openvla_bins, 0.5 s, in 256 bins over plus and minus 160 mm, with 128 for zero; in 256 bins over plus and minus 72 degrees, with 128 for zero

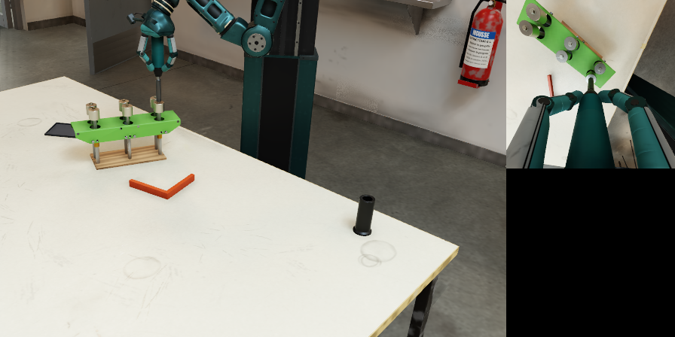R -272 -298 1666, -6 89 46, 83 -21 52, 26, tips 0 -22 152, 19 11 152, -17 10 152. Base. Camera 1572, 5 -89 -46

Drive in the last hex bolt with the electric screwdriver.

127 129 129 128 128 128 18 128 128 128 128 128 128 128 128 128 128 128 128
